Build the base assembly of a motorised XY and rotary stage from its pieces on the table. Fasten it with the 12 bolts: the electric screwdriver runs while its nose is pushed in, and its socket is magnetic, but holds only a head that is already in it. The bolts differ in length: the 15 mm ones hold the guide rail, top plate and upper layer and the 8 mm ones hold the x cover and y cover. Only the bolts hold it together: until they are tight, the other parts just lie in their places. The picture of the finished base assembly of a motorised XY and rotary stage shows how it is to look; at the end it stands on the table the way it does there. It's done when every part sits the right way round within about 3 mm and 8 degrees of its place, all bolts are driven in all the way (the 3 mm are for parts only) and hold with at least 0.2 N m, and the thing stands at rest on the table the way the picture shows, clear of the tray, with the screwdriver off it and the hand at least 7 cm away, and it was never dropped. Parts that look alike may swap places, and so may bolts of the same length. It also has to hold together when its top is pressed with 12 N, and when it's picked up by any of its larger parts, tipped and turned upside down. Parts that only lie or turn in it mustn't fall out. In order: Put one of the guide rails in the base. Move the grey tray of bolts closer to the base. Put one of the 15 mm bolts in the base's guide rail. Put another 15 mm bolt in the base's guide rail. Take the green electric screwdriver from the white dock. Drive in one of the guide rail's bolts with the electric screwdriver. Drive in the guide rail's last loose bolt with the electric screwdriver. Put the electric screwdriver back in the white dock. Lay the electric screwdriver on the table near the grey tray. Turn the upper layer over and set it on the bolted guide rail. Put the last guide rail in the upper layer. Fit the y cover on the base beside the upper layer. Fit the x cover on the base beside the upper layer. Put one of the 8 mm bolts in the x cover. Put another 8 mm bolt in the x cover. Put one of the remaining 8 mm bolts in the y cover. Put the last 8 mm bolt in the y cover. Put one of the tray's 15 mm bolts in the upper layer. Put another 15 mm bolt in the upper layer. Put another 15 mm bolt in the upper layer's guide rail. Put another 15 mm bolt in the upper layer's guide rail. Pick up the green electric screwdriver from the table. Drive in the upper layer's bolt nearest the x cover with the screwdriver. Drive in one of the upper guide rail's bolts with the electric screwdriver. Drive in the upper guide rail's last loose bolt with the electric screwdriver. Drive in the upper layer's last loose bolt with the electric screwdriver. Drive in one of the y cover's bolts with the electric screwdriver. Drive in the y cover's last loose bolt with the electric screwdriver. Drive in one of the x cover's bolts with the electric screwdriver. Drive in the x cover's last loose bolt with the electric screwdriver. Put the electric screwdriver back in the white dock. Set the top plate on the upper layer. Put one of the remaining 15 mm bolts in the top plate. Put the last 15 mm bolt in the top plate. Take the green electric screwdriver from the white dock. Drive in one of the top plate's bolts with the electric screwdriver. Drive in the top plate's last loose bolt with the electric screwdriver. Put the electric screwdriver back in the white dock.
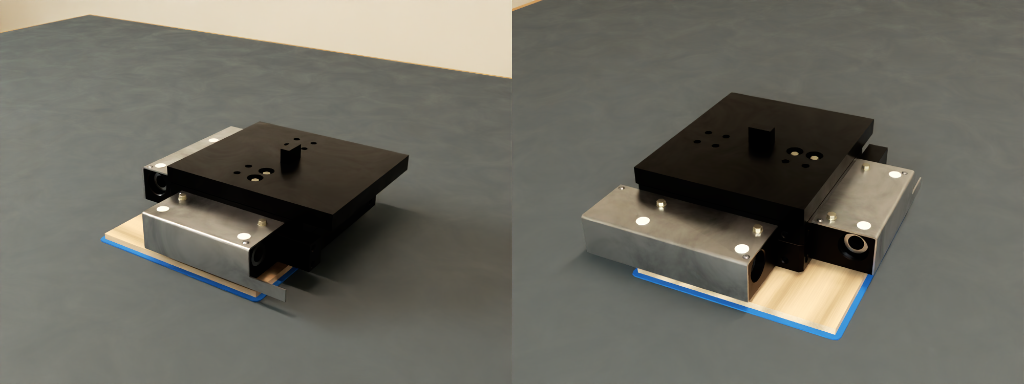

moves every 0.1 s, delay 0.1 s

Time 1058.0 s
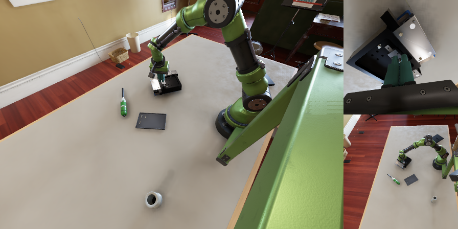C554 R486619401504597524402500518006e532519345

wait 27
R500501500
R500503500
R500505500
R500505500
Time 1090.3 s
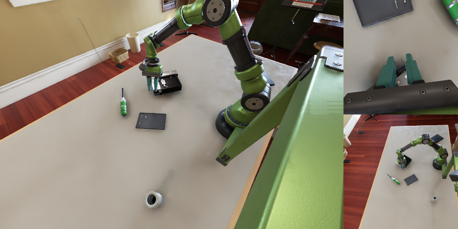C554 R474616374493594466402499518024e533522355

R488504473482500503500
R488504474482500504500
R488504475483500504500
R488504475483500503500
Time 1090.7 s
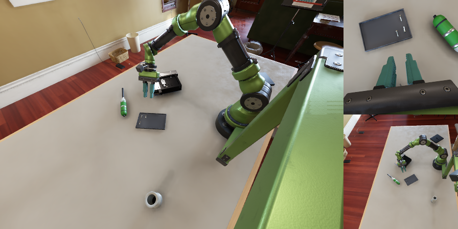C554 R469618363489581443402499518024e530527361

R488504475483501503500
R488504474483501504500
R488505475483500504500
R489507478484500503500
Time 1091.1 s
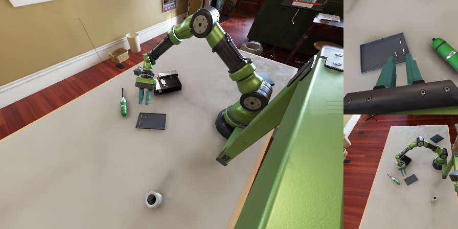C554 R464620351485563424402499519024e527534366

R491508480486500503500
R493509485489500502500
R495510490493500501500
R498509495496501501500
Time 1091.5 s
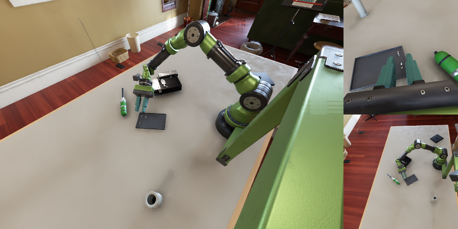C554 R460624343483547413402500519024e523544371

R499506498
R500503500500500500500
hold
hold
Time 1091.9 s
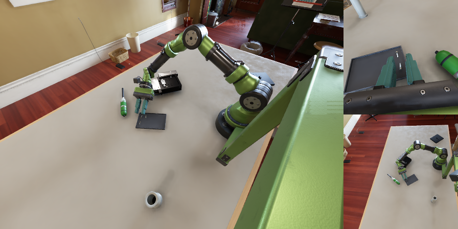C554 R460626343483545412402499519024e522547372

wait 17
R500500500500500500487
R500501500
R500501499
R501502499
R501502498
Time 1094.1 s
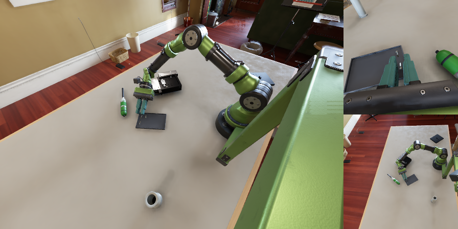C554 R460626342483545412402499519011e522547372

R501503498
R501503498500499500500
R501503499
R500502499
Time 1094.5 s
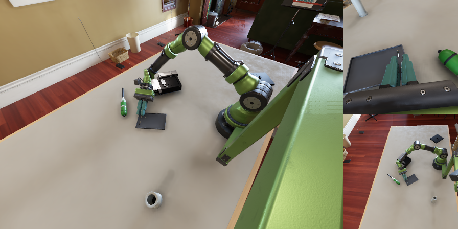C554 R460628342483545412402499518011e522548372

R501502499
R501502499
R501502500
R501501500
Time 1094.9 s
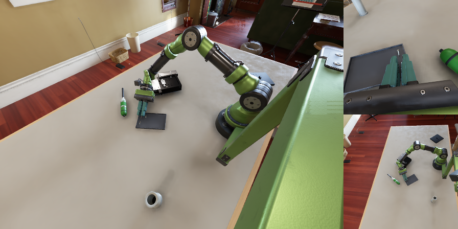C554 R461628341483545412402499518011e522548372

R502500500
R501500500
R500501500
R500502500
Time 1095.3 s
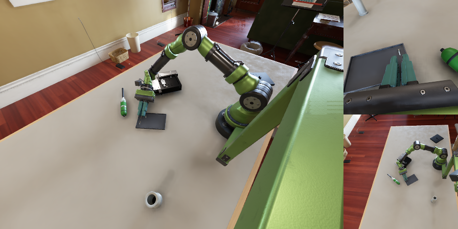C554 R461629341483545412402499518011e522548372

R500502501
R500502502
R500503502
R500502501
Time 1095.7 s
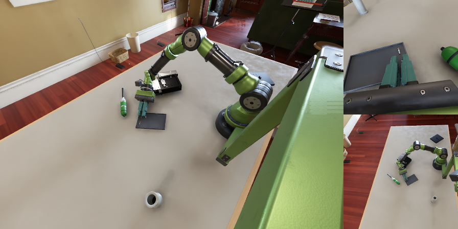C554 R461629342483544412402499518011e522549373

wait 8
R500501500500500500489
hold
hold
hold
hold
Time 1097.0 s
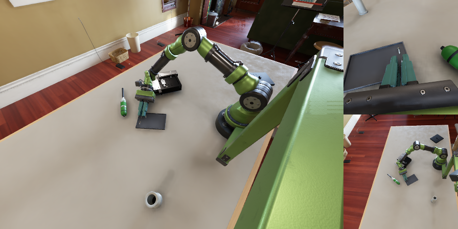C554 R461630342483544412402499518007e522549373

hold
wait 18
R500499501501500500500
R500496501
R502491503503500499500
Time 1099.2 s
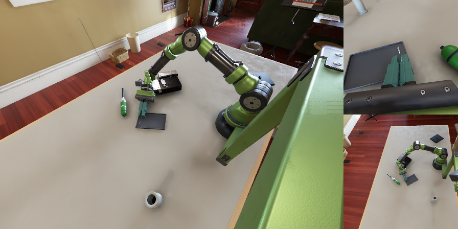C554 R461629342483545412402499518006e522548373

R504487506506500499500
R507485511510500498500
R509485516513500497500
R511487519516499497500
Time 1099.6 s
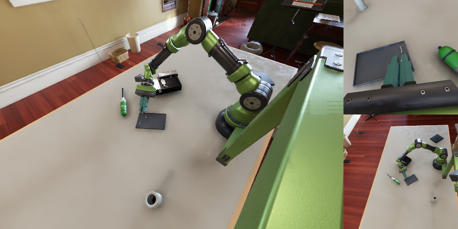C554 R463624346484555418402499519006e524541370

R513490521518499497500
R513492522518500497500
R513493523518500496500
R513494523518500496500
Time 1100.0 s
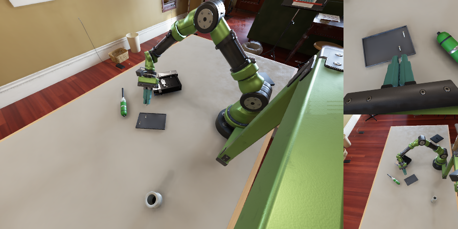C554 R469619355487576436402499518006e529530363

R513494523518500496500
R514494523518500496500
R514494523519499497500
R514495523519499497500
